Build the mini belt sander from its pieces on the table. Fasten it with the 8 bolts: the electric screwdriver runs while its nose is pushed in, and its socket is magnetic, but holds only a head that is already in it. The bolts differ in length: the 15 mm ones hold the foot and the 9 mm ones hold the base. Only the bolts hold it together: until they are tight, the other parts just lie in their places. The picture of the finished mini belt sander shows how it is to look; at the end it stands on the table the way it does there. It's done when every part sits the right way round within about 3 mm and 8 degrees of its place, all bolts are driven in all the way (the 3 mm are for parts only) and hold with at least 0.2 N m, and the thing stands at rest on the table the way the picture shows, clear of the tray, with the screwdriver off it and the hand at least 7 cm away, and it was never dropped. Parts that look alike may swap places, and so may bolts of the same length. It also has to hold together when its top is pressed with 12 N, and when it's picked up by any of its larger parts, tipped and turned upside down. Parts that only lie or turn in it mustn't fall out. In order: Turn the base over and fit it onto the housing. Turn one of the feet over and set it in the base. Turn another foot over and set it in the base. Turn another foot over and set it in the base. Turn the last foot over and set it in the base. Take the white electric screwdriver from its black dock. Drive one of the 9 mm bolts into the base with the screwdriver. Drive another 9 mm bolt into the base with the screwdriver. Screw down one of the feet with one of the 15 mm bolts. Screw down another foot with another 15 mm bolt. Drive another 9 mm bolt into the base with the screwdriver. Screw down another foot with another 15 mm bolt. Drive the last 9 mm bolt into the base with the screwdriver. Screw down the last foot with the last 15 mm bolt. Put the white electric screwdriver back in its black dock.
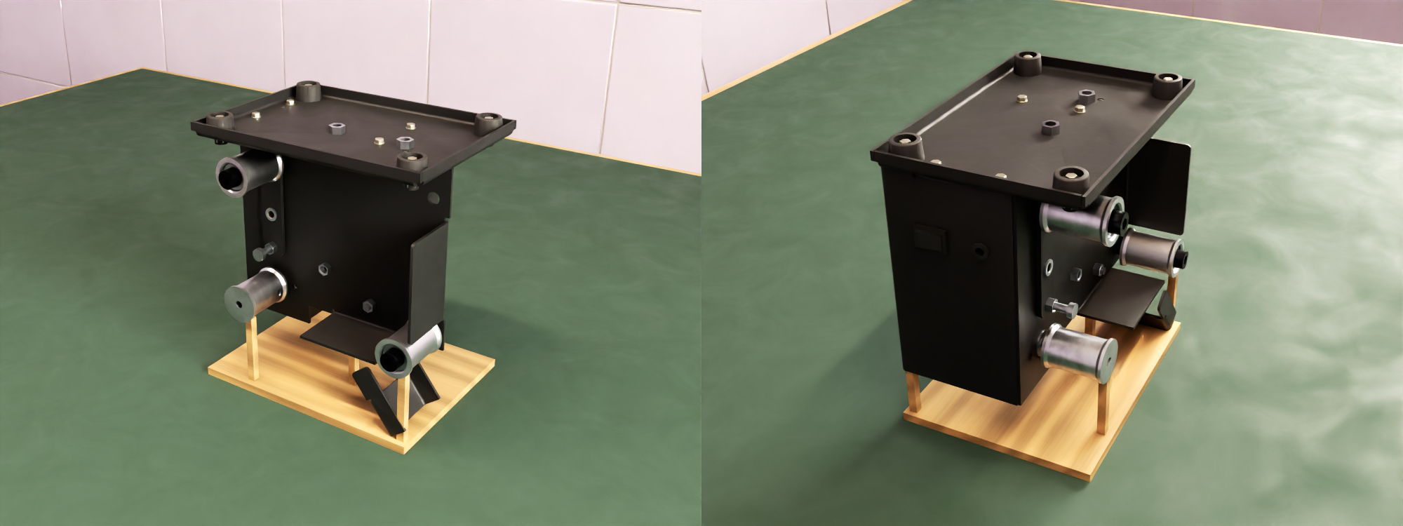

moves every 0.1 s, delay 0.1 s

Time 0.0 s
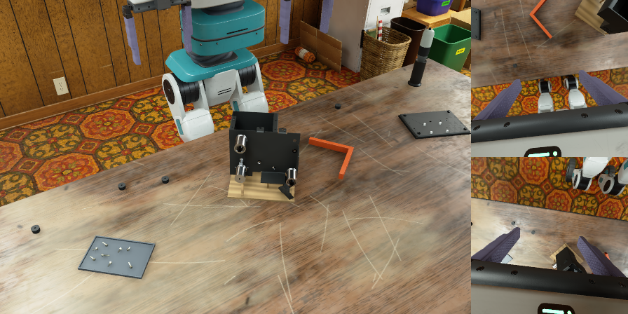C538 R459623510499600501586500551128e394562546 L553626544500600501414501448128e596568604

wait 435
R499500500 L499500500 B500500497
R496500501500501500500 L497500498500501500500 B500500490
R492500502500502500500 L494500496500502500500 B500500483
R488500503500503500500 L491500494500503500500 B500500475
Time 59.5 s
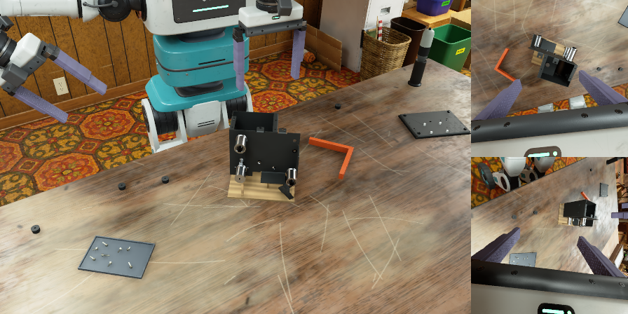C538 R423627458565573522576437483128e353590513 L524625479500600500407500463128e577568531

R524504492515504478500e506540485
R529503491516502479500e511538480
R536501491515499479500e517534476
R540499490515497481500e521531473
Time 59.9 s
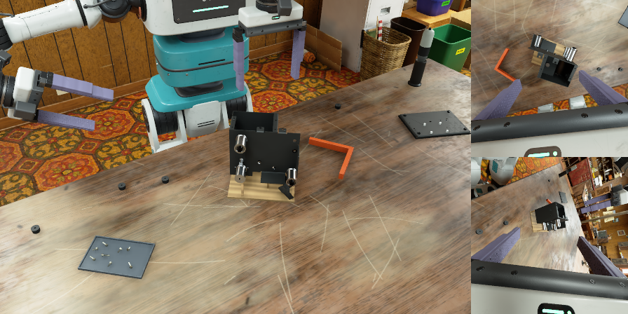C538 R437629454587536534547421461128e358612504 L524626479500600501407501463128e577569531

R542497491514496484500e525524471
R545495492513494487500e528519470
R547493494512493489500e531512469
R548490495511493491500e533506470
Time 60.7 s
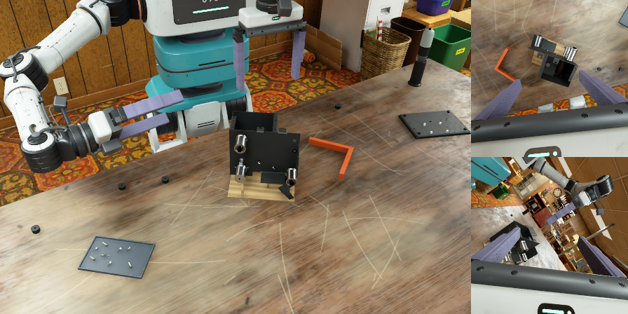C538 R477622450582497558537427443128e386619478 L524625479501600500407501463128e577569531

R536489503503494501500e528486483
R532490502502495502500e526485485
R528491502501496502500e523486488
R523492503500497503500
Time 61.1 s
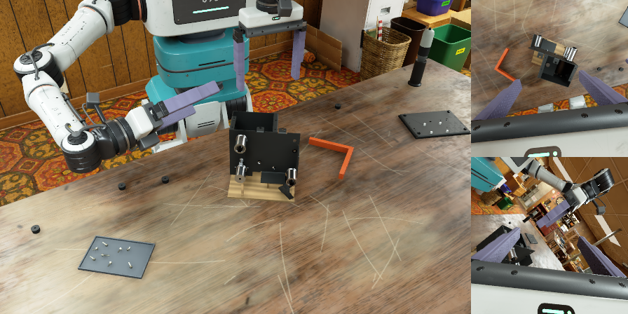C538 R490617451577496564543430444128e396615472 L524626479500600501407501463128e577569531

R519493503500497503500e516488493
R515494501500498502500
R511496501e509492497
R506498501500500501500
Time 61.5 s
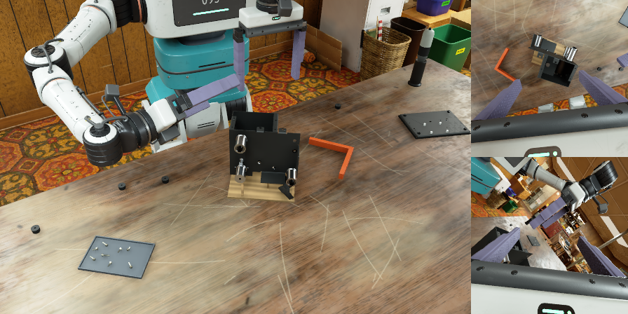C538 R499614452574499567548431445128e405609469 L524625479500600501407501463128e577569531

hold
hold
hold
hold
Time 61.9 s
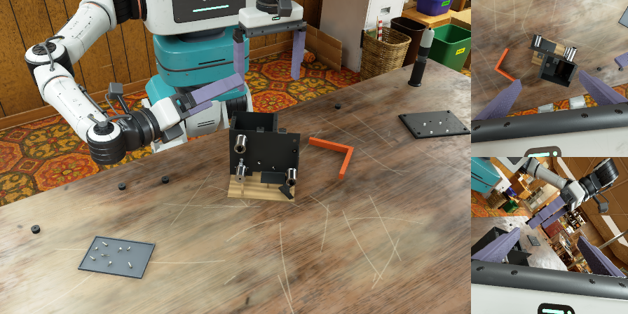C538 R499614452574499567549432445128e405608469 L524625479500600500407501463128e577568531

R500499500
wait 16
R500500500500500500460 L501500500500500500460
R502500502500500500460 L504502502500500500460
R505500504500500500460 L509504504500501500460
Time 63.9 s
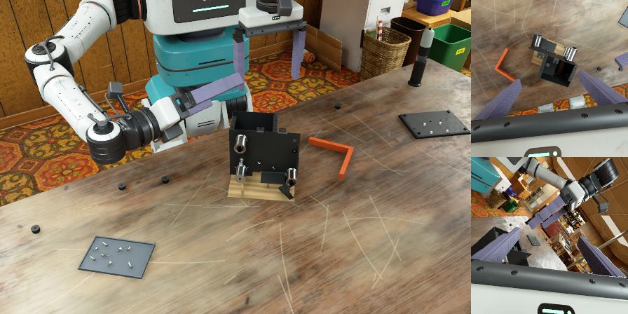C538 R499614452574499567549432445128e405608469 L524625479500600500407501463128e578569531

R510500508 L517507507500501500460
R513499512 L524511510500501500474
R515500513500500500469 L533515514500501500500
R514501511 L540518516500502500500
